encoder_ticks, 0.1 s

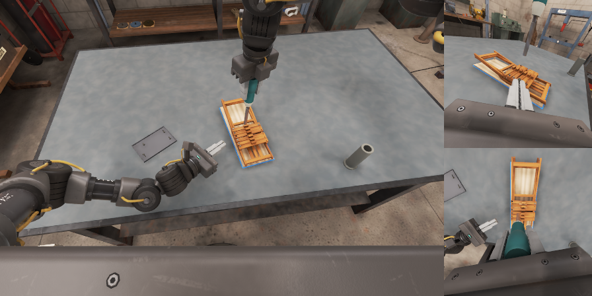R joints 110 6 -116 83 -68 22 -45, 575 -82 259, 2 0 -100, 53 -85 1, 35. L joints 44 29 -107 101 42 -20 -136, 505 1 82, 69 -70 -18, -71 -71 0, 2. Torso joints 762. Base. Head 0 58. Camera 119 0 683, 53 0 -85, 0 -100 0
3299,2117,729,2989,1269,2296,1533,35,2546,2373,832,3194,2520,1824,506,2,762,0,0,2048,2047,2708

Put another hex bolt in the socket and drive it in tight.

3307,2078,779,3041,1249,2288,1631,0,2545,2373,832,3194,2521,1823,505,0,762,0,0,2048,2047,2708
